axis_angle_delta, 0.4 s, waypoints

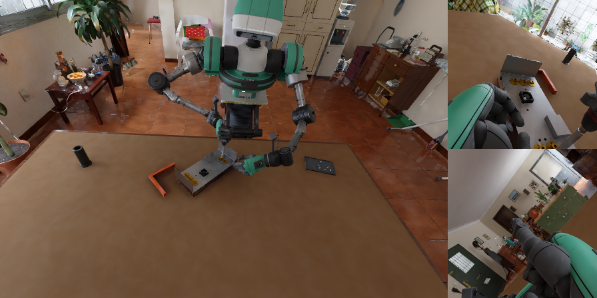R 461 -69 975, 48 87 8, 86 -49 13, 0, tips 66 94 80, 22 37 69, 5 32 58, -11 29 55, -28 36 68. L 509 -71 855, -61 -61 -50, -71 71 0, 1, tips 18 -35 106, 18 -59 107, 6 -43 74, -10 -40 66, -22 -39 60. Base. Camera 1157 -175 1515, -74 5 -68, 1 100 7

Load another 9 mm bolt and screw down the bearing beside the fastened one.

right position: 0.1 0.1 -0.9; rotation: -0.24 0.94 -0.26 0.7; thumb: -0.2 0.1 0.0; index: 0.1 0.2 -0.4; middle: 0.0 0.3 -0.1; ring: 0.0 0.2 -0.3; little: 0.0 0.1 -0.3
left position: 0.0 0.0 0.0; gripper: 0.0; thumb: 0.0 0.0 0.0; index: 0.0 0.0 0.0; middle: 0.0 0.0 -0.1; ring: 0.0 -0.1 -0.1; little: 0.0 0.0 0.0
base: 0.0 0.0 0.0
